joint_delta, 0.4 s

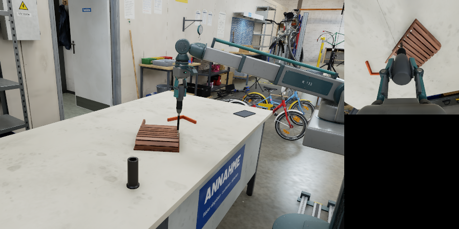R joints -28 103 152 152 0 -102 46, 710 348 252, 0 0 -100, 31 95 0, 36. Torso joints 580. Base. Camera 84 1383 540, 51 -80 -31, -83 -55 4

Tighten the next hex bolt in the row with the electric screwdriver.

R501500501501504497595490 B500500500
